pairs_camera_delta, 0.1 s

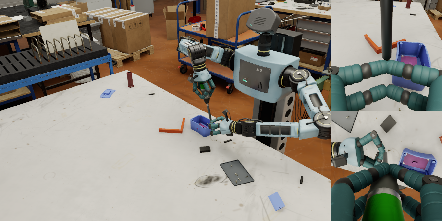R 193 -73 1403, 24 89 38, -71 -10 70, 0, tips 21 -3 125, 19 8 128, -19 7 127, -19 -13 130. L 228 73 1466, -69 -4 73, 67 -41 62, 0, tips 19 4 108, 19 -4 108, -19 -6 109, -19 6 109. Base. Camera 929, -6 -86 -51

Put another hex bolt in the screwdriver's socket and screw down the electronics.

R: position x=+0 y=+1 z=-1 rotation rx=-3.8 ry=-13.5 rz=-5.2 thumb thumb_x=-3 thumb_y=+11 thumb_z=-7 index index_x=+0 index_y=-29 index_z=-20 middle middle_x=+0 middle_y=-29 middle_z=-21 ring ring_x=+0 ring_y=+35 ring_z=-24 | L: position x=+0 y=-1 z=+0 rotation rx=-0.1 ry=+0.0 rz=+0.0 thumb thumb_x=+0 thumb_y=-1 thumb_z=-1 index index_x=+0 index_y=+2 index_z=-2 middle middle_x=+0 middle_y=+5 middle_z=-3 ring ring_x=+0 ring_y=-5 ring_z=-3 | base forward=+0 left=+0 turn_left=+0.0
